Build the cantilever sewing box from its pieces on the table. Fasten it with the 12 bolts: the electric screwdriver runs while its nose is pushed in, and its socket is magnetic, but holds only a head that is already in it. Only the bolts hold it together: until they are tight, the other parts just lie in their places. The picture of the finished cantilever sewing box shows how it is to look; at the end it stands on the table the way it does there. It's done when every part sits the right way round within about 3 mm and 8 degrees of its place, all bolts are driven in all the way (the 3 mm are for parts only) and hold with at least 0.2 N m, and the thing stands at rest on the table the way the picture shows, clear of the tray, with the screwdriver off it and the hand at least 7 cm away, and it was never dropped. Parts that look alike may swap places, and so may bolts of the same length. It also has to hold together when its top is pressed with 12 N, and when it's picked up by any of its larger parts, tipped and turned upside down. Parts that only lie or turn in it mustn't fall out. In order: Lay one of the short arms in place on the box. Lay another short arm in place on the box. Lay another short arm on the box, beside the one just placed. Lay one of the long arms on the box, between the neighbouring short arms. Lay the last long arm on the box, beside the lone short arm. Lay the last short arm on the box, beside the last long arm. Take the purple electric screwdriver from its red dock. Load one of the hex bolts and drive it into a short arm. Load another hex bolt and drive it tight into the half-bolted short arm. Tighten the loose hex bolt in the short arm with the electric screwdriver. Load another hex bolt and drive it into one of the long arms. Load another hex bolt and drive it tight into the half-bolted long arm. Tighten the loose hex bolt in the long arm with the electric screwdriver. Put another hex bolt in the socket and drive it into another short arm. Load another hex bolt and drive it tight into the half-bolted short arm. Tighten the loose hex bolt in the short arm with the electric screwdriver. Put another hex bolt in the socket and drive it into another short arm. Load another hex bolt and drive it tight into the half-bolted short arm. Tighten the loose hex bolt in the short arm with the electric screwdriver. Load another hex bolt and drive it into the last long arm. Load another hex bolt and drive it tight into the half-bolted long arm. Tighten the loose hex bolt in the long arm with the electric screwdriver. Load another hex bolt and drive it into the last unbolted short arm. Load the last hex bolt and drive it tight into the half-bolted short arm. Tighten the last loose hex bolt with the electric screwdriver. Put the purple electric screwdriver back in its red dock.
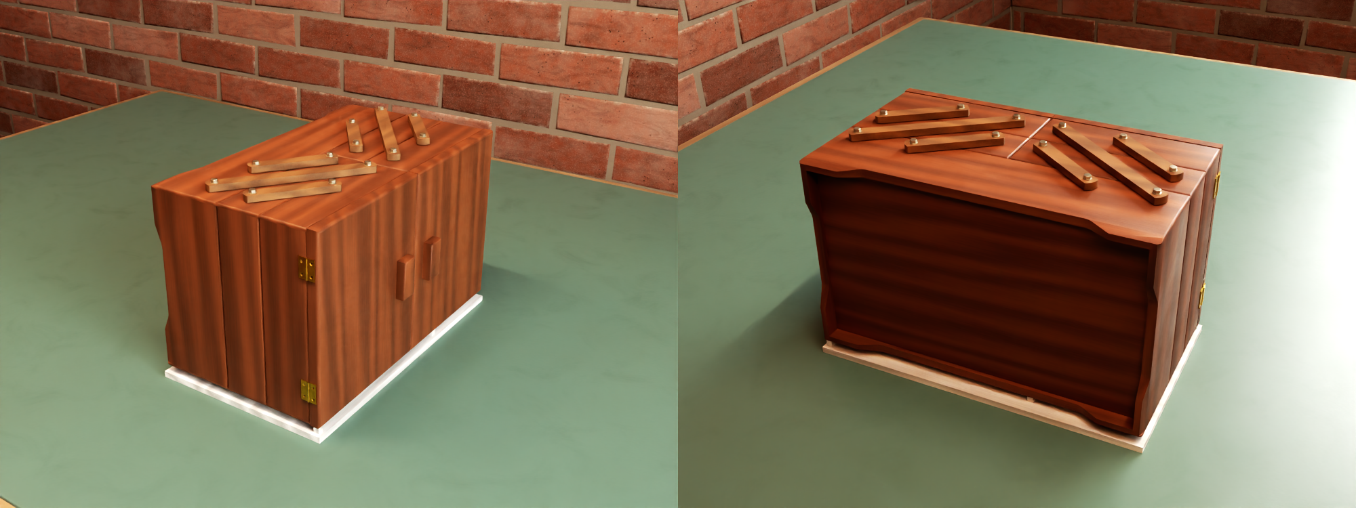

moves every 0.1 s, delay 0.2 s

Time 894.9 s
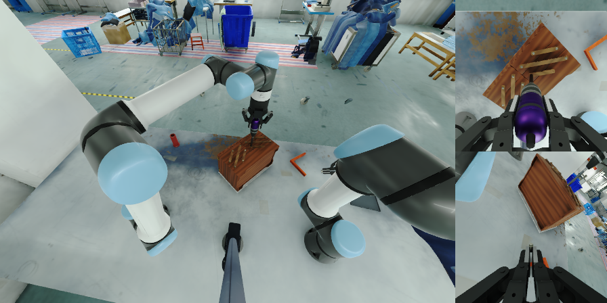C553 R622669350417550525491444582002 L532625384500600500599500485036

R462487506490506513500
R461487506489506513500
R462489507489506512500
R462491509489506512500
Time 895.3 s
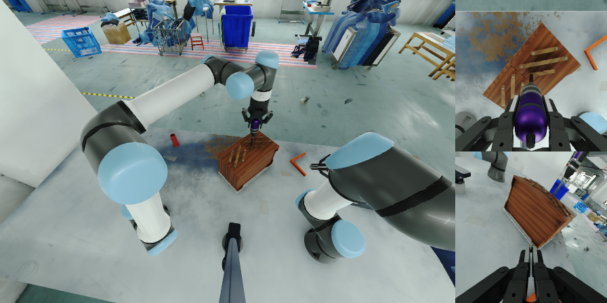C553 R606663353411537527509457590002 L532625384500600500599500485036

R463490508489506512500
R464490506488505512500
R465491506488505512500
R468492508488505511500
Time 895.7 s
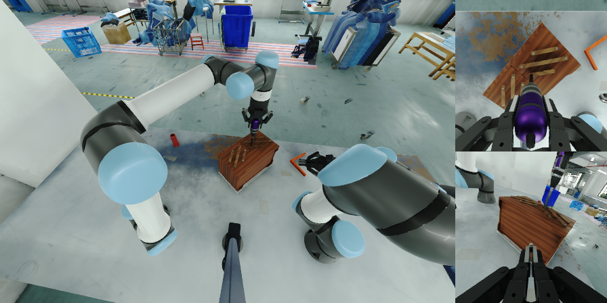C553 R589659356408526529522476595002 L532625384500600500599500485036

R470494508489505510500
R472495508491504508500
R475497507
R478499506499501502500
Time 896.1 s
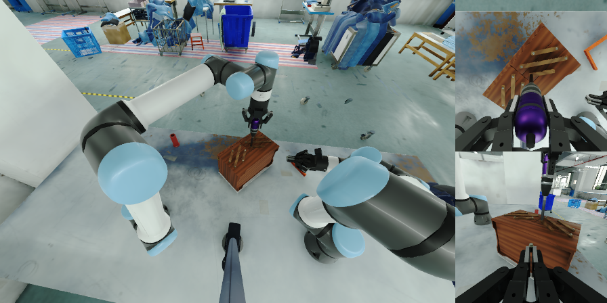C553 R575656359406517531531497595002 L532625384500600500599500485036

R483500504500501501500
R490501503
R495501502
hold
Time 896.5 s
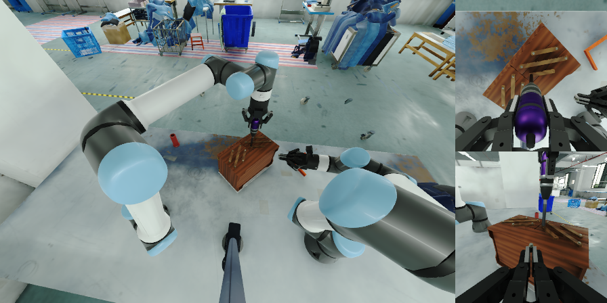C553 R567655362406516531532501595002 L532625384500600500599500485036

hold
hold
hold
hold
hold
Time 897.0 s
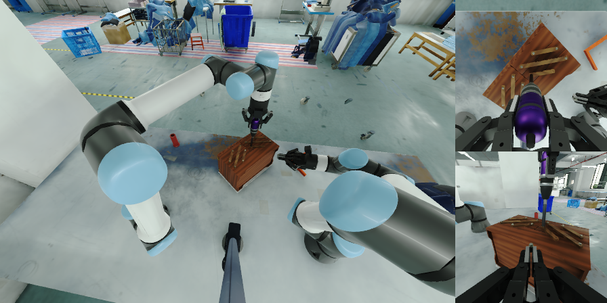C553 R566655362406515532532500595002 L532625384500600500599500485036

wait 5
L500498500
L500495500
L500494500
hold
L500498500
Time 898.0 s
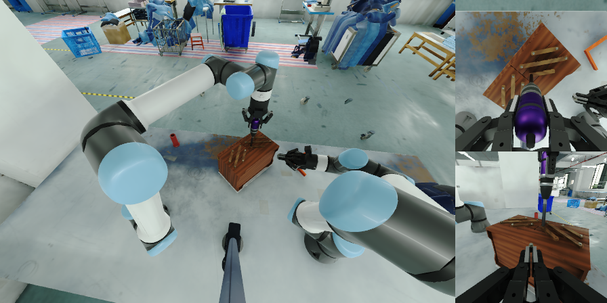C553 R566655362406515532532500595002 L532624384500600500599500485036

hold
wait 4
L500497500
L500490499
L503483498
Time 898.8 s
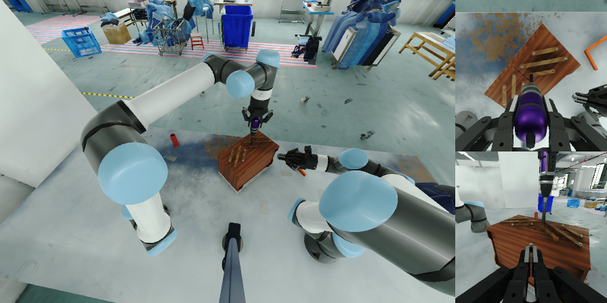C553 R566655362406515532532500595002 L532623384500600500599500485036

L512480494
L521482489
L528486484
L533491480
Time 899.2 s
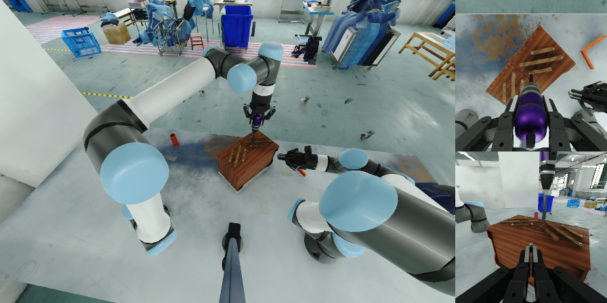C553 R566655362406516532532500595002 L534617383500600500599500485036

L536496479
L536498480
L532499483
L528498485
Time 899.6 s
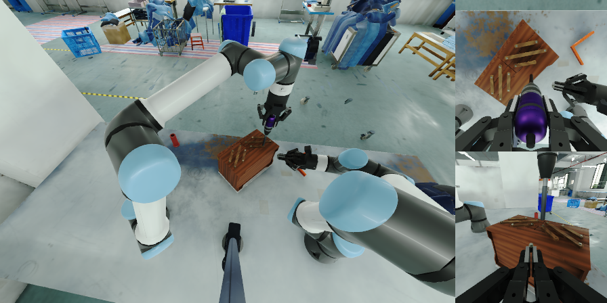C553 R566655362406516532532500595002 L548613375499600501599501485036

L522498489
L518498491
L513499494
L509499495
